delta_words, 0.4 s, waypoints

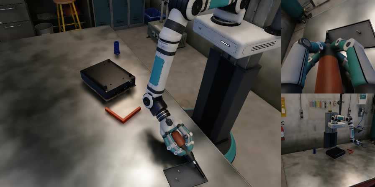R 199 719 492, 53 41 -75, -36 90 24, 30, tips 0 -22 146, 21 -7 146, 13 19 146, -14 20 147, -22 -6 146. Base. Camera 773, 2 65 76, 100 -2 0

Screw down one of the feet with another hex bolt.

R right 2 down 2 near 2 tipnear 6 ccw 5 tipleft 9 close 15t497520489i476506486m480477481r519470476l531512478 B500500500
